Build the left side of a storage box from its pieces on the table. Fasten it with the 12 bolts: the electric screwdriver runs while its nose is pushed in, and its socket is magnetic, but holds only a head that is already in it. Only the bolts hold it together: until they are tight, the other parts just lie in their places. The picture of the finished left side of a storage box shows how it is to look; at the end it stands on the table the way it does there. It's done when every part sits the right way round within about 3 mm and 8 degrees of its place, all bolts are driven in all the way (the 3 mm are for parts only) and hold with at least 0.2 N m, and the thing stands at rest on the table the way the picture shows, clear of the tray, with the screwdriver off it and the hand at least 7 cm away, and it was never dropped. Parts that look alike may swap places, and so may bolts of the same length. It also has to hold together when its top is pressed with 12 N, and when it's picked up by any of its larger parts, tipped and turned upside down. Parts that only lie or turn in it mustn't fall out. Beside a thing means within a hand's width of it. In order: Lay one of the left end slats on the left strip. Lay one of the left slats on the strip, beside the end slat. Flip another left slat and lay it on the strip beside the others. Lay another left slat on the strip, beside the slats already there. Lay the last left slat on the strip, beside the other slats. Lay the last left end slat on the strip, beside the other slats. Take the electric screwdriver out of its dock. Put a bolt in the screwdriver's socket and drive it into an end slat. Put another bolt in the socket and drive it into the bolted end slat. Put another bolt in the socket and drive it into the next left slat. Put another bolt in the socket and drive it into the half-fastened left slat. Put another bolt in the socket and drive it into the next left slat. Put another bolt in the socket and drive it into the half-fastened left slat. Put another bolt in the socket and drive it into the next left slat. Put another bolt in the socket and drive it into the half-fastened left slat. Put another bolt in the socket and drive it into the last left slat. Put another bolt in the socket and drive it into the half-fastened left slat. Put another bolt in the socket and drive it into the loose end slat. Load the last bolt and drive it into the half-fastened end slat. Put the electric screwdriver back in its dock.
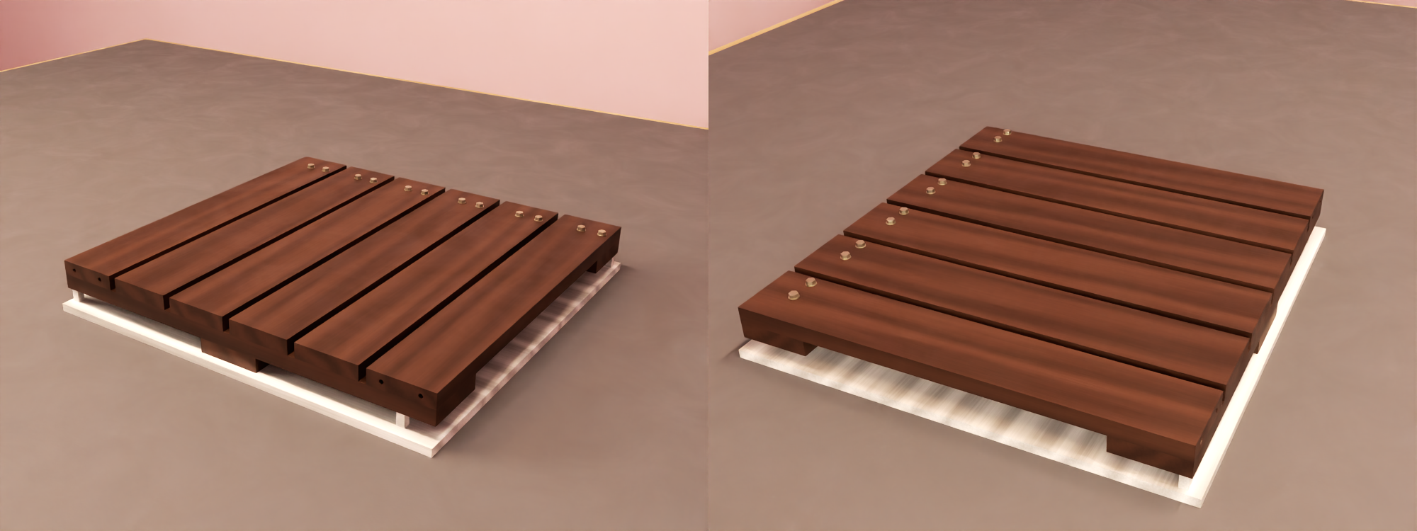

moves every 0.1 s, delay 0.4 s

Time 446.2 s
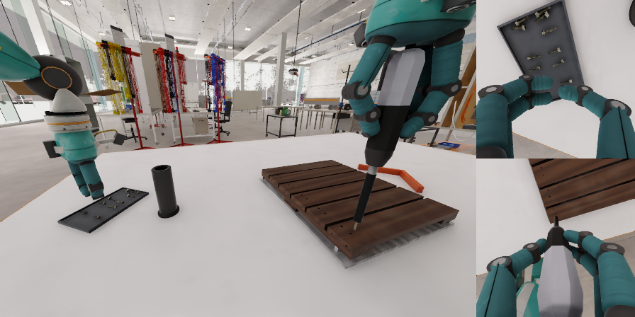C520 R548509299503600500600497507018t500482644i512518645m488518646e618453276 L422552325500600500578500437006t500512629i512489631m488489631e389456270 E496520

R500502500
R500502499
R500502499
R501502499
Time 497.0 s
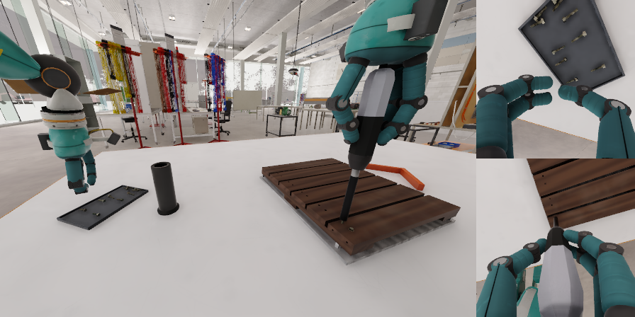C520 R545511302502600499600498506019t500482645i512518646m488518646e613450276 L410549330488599504556510418006t500512629i512489631m488489630e386454270 E496520

R501503500t500524489i500481493m500481493
Rt500529485i500476490m500477490
Rt500528486i500478491m500478491
Rt500527487
R501503499t500526487i500479492m500479492
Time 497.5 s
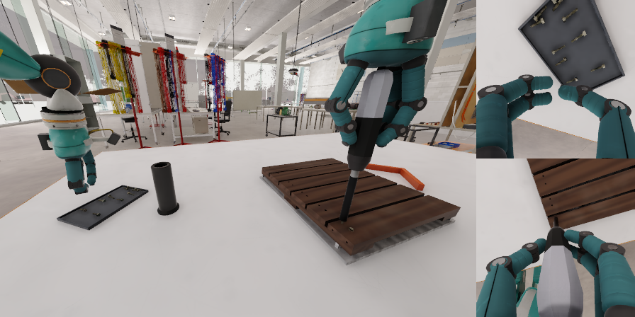C520 R544511302502600500600498506020t500481645i512519646m488518646e613450276 L410549330489599504556510418006t500512629i512489631m488489630e386454270 E496520

R500504499t500525488m500480492
R500505500i500480492
R500506500
R501506500t500524488
hold
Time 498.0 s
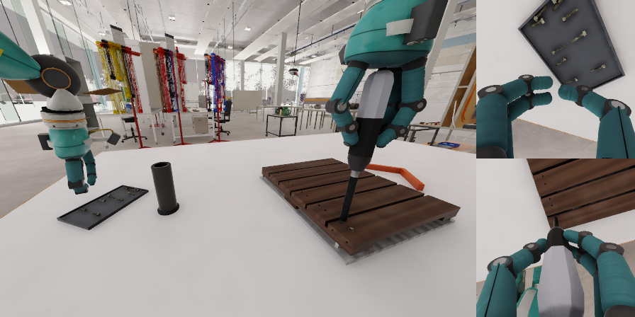C520 R545512302502600500600498506018t500482644i512518646m488518646e613450276 L410549330489599504556510418006t500512629i512489631m488489630e386454270 E496520

R501505499m500481493
R500506499
hold
hold
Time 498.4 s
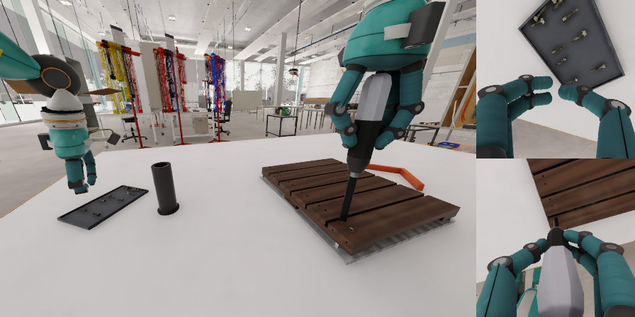C520 R545513303502600500600498506019t500482644i512518646m488518646e613451276 L410549330489599504556510418006t500512629i512489631m488489630e386454270 E496520

R501506499m500480492
hold
hold
R501506500
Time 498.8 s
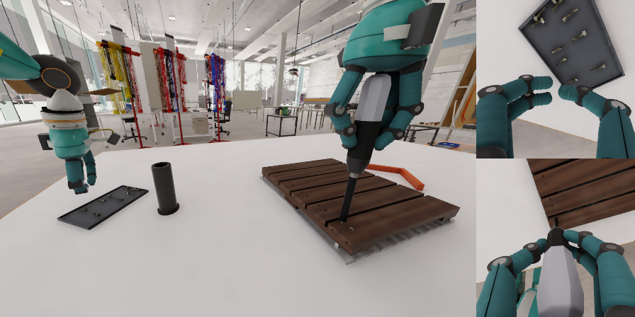C520 R544513303502600500600498506018t500482644i512518646m488518646e613451277 L410549330489599504556510418006t500512629i512489631m488489630e386454270 E496520

hold
R501506499
Rt500525488
R501507499
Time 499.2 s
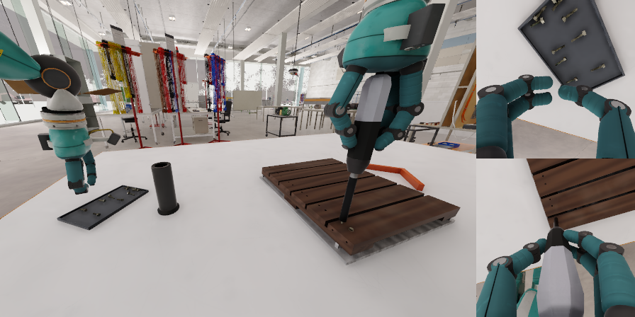C520 R544513302502600500600498506018t500482644i512518646m488518646e613451277 L410549330489599504556510418006t500512629i512489631m488489630e386454270 E496520

R500507499
hold
R501507500
Rt500524488
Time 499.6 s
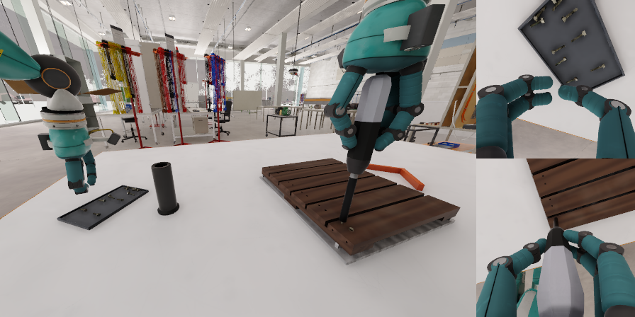C520 R544513303502600500600498506018t500482644i512518646m488518646e613451277 L410549330489599504556510418006t500512629i512489631m488489630e386454270 E496520

R501507499
R501507499
hold
Rt500525488
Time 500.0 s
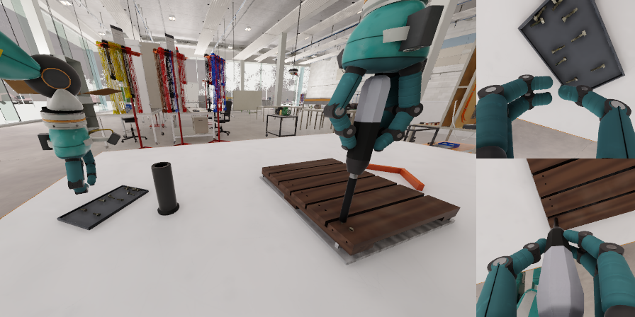C520 R544513303502600500600498506018t500482644i512518646m488518646e613451277 L410549330489599504556510418006t500512629i512489631m488489630e386454270 E496520

R501508500
hold
hold
R501508499
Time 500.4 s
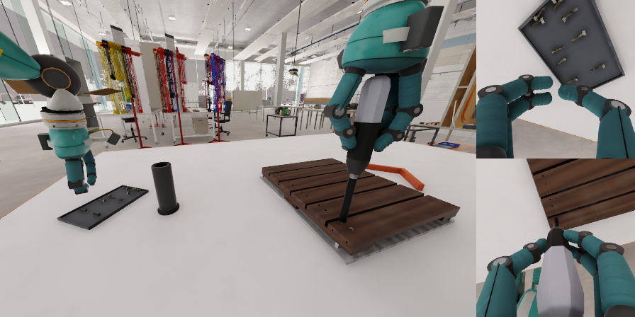C520 R544513303502600500600498506018t500482644i512518646m488518646e613451277 L410549330489599504556510418006t500512629i512489631m488489630e386454270 E496520

hold
R501508499
R501509499
hold
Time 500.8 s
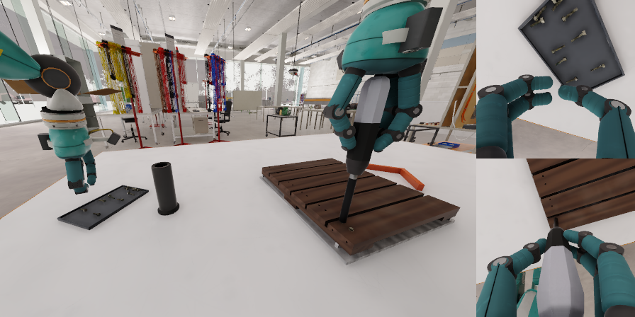C520 R544513303502600500600498506018t500482644i512518646m488518645e613451277 L410549330489599504556510418006t500512629i512489631m488489630e386454270 E496520

hold
R501509500
hold
R501510499
